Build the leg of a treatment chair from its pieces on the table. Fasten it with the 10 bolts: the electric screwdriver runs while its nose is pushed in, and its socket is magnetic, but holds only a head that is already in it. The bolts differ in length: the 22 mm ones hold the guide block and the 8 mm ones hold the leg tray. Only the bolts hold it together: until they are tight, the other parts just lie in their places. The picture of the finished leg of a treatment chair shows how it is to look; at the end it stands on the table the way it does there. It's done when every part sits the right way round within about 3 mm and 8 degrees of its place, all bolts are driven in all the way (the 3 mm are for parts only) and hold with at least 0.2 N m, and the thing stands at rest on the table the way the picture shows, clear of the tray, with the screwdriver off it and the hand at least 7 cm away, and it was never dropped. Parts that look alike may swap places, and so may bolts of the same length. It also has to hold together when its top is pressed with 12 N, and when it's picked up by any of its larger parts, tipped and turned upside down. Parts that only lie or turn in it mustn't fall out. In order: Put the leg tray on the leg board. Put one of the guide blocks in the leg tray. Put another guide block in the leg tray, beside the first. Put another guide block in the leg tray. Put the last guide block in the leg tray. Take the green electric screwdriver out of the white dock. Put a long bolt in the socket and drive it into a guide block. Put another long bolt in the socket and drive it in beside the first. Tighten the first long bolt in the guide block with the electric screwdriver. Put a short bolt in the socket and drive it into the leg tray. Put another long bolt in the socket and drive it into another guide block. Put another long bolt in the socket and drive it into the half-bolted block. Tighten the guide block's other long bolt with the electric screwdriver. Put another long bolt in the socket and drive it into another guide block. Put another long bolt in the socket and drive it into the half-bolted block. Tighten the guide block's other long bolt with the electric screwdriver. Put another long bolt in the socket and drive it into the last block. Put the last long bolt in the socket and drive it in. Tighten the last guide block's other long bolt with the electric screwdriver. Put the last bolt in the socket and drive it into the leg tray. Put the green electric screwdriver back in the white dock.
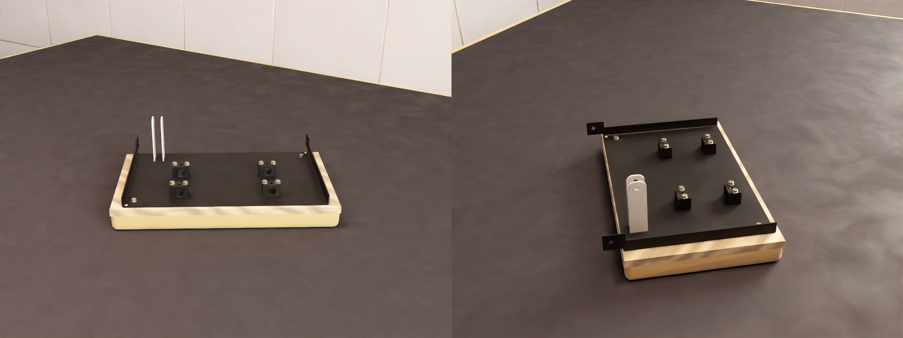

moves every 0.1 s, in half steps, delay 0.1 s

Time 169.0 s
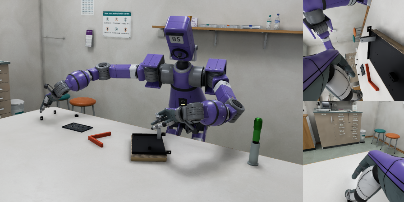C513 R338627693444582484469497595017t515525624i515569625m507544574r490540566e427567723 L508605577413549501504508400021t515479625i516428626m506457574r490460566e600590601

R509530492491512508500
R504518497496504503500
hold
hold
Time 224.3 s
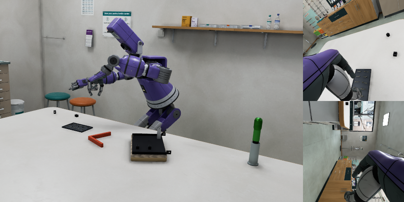C513 R338627867413549504479472406023t515520624i515573626m506543574r490541566e452597914 L421593676500600502598500519011t515472623i516435625m506457572r490460564e516563684

L427506549520444509500i499496501
L418510557520440511500
L417514559518442513500t500501500
L415516559516442513500e413502503
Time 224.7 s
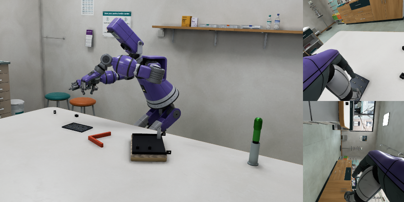C513 R338627867413549504479472406023t515520624i515573626m506543574r490541566e452597914 L408594686492599513586500551016t515475624i515431626m506457575r490460566e506563683

L413520560515444516500
L415522559513444516500
L419528560511446518500e398516521
L420530564509446519500
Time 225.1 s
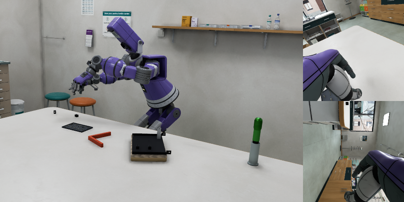C513 R338627867413549504479472406023t515520624i515573626m506543574r490541566e452597914 L387598699474595517556500583016t515476624i515431626m506457575r490460566e482565686

L417534563507446519500
L417540561507446519500e385528554
L419546560506448521500
L423550560501450520500
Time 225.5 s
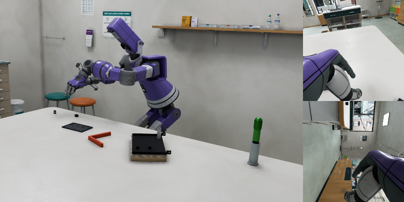C513 R338627867413550504479472406023t515520624i515573626m506543574r490541566e452597914 L370605712457590510522500598016t515476624i515431626m506457575r490460566e459571696

L424558564499450520500e396538593
L425564561499450518500
L436568554497456517500
L451572543496464515500
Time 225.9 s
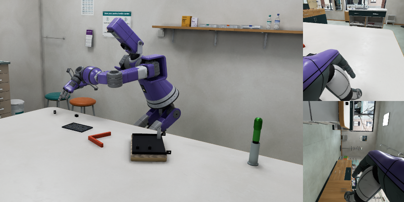C513 R338627867413549504479472406023t515520624i515573626m506543574r490541566e452597914 L354616724444583493487500599016t515476624i515431626m506457575r490460566e440579717

L465570530498476511500
L479562518499486506500
L491542508
L496524503e495504509
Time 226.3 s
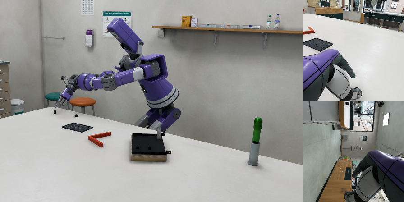C513 R338627867413549504479472406023t515520624i515573626m506543574r490541566e452597914 L348630729441579482472501596016t515476624i515431626m506457575r490460566e435587730

hold
hold
L500500500
hold
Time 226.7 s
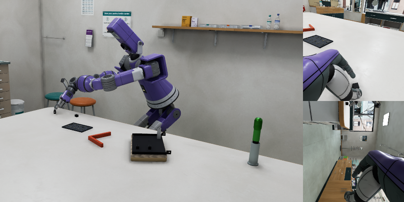C513 R338627867413549504479472406023t515520624i515573626m506543574r490541566e452597914 L348631730441579482472500596016t515476624i515431626m506457575r490460566e435586730

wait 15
L500504500
L500512500
L500520500
L500520500
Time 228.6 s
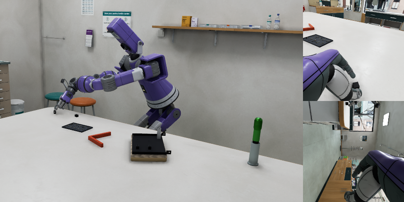C513 R338627867413549504479472406023t515520624i515573626m506543574r490541566e452597914 L348634729441579482472500596016t515476624i515431626m506457575r490460566e435587730

L500516500
hold
Lt500496500i500506500
L500502500t500495500
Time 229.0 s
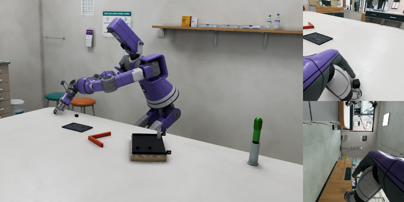C513 R338627867413549504479472406023t515520624i515573626m506543574r490541566e452597914 L348636729441579482472500596015t515475624i515432626m506457575r490460566e435588731

Li500507500
Lt500496500i501507500
Lt500496500i501507500
Lt500496500i501507499
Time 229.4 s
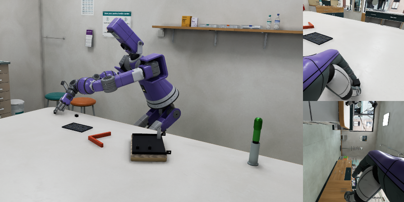C513 R338627867413549504479472406023t515520624i515573626m506543574r490541566e452597914 L348636729441579482472500596005t515469624i516441626m506457575r490460566e435588731

Lt500496500i501507499
Lt501496499i501506498m500500499
Lt501489496i502512495m500500497r500500497
Lt502482494i503517493
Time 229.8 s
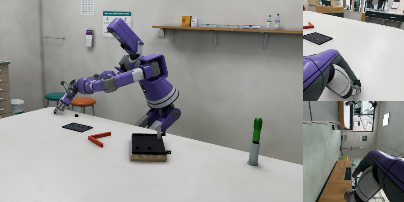C513 R338627867413549504479472406023t515520624i515573626m506543574r490541566e452597914 L348636729441579482472500596003t515468624i516444625m506457573r490460565e435588731

Lm500500497r500500497
Lm500500497r500500497
Lm500500497r500500497
Li501517493m500500497r500500497
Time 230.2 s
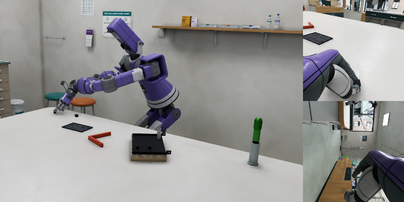C513 R338627867413549504479472406023t515520624i515573626m506543574r490541566e452597914 L348636729441579482472500596001t515467624i518444626m506457569r490460561e435588731

Lm500500497r500499497
Lm500500497r500499497
Lm500500497
Lm500500497r500499498
Lm500499498
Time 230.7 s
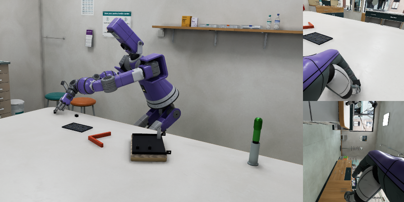C513 R338627867413549504479472406023t515520624i515573626m506543574r490541566e452597914 L348636729441579482472500596002t515467624i516444625m506456564r490458557e435588731

Lm500499498r500499499
Lr500499499
Lm500499499
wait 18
Lt503483494
hold
hold
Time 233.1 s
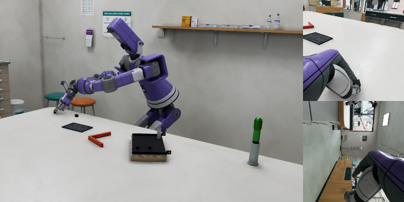C513 R338627867413549504479472406023t515520624i515573626m506543574r490541566e452597914 L348636729441579482472500596002t515467624i516444625m506455563r490457555e435588731

hold
hold
L500498500
L502494500
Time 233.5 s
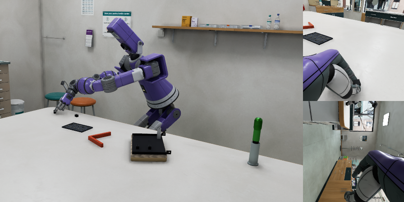C513 R338627867413549504479472406023t515520624i515573626m506543574r490541566e452597914 L348636729441579482472500596002t516467624i516444626m506455563r490457555e435588731

L506478497502502498500
L510462490501504496500
L522444476502510489500t501484494
L536436459503520483500
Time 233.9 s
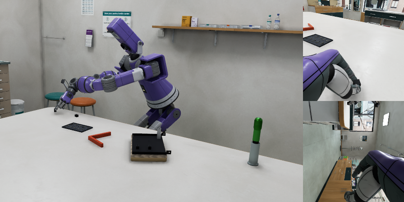C513 R338627867413549504479472406023t515520624i515573626m506543574r490541566e452597914 L349631728442580484474500597002t516467624i516444626m506455563r490457555e437585725

L551436445504526477500e548452411
L562444435504530473500t502484495
L569454429501530471500
L575466426501530469500e576464420
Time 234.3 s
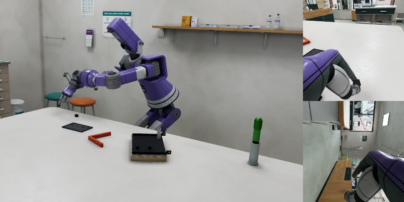C513 R338627867413549504479472406023t515520624i515573626m506543574r490541566e452597914 L360619717454589495492501600002t515467624i516444626m506455563r490457555e448577707

L579472426499530472500
L577478428497530472500
L577480426495530472500
L575484426496528474500e579472454
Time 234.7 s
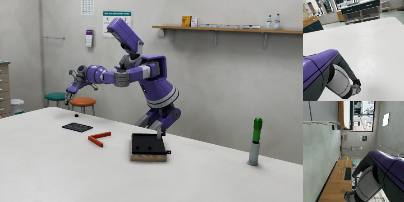C513 R338627867413549504479471406023t515520624i515573626m506543574r490541566e452597914 L377613702473596501514503599002t515467624i516444626m506455563r490457555e464571693

L575486426494528475500
L579486426494528475500
L579488430492528475500
L581488429490528477500e583480478
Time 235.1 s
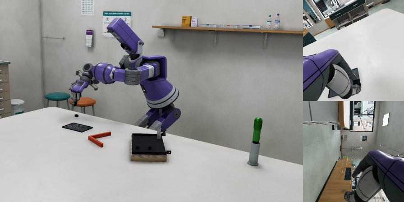C513 R338627867413549504479471406023t515520624i515573626m506543574r490541566e452597914 L393611687490600501534503594002t515467624i516444626m506455563r490457555e481567686

L583490427488528476500
L581490427488526478500
L581496429488526478500
L581496429486528480500
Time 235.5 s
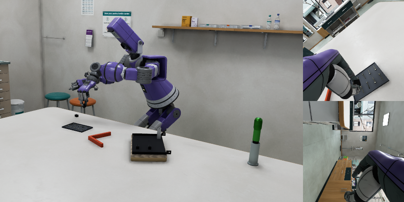C513 R338627867413549504479472406023t515520624i515573626m506543574r490541566e452597914 L410609672506600492552504585002t515467624i516444625m506455563r490457555e498564683

L582500433484528480500
L584504433484526480500
L584508435484526480500
L582510435483526483500
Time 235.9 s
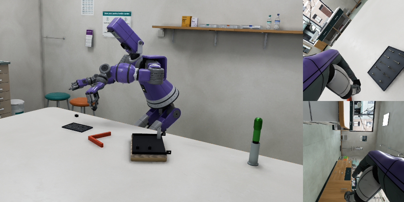C513 R338627867413549504479471406023t515520624i515573626m506543574r490541566e452597914 L427609657517596480568504573002t515467624i516444625m506455563r490457555e514564684

L582510435481528485500t501484494
L580508436479528485500
L582510435479526485500
L584514433479526485500t502484495
